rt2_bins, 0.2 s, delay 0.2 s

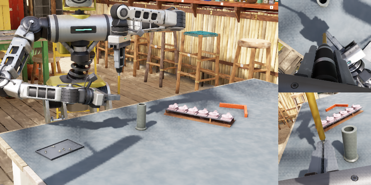R 368 70 134, -17 97 -19, 98 17 0, 2. L 368 82 275, 0 0 -100, 70 -71 0, 30. Base. Camera 1734 -404 589, -88 37 -29, 38 92 2

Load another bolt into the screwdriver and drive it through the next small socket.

0 128 128 128 128 128 128 255 129 128 130 128 128 128 255 128 128 128
